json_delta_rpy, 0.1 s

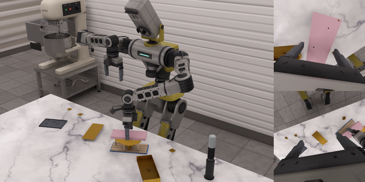R 340 -28 322, 0 0 -100, 0 100 0, 110. L 463 212 101, 1 0 -100, -81 -58 -1, 100. Base. Camera 1530 1322 1031, -65 -64 -41, -69 72 -2

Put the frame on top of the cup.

{"left": {"position": {"x": 2.0, "y": 4.9, "z": 11.0}, "rotation": {"roll": 0.0, "pitch": 0.0, "yaw": 2.3}}}
